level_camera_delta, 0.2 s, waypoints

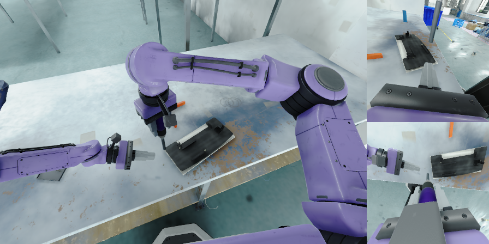R -68 389 289, -1 100 2, 79 -1 61, 37. L -122 570 282, 94 33 10, 10 2 -99, 0. Base. Camera 659, 0 78 62, 100 0 0

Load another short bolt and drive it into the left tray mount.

R591473538500500500464 L504503499529546524500 B500500500
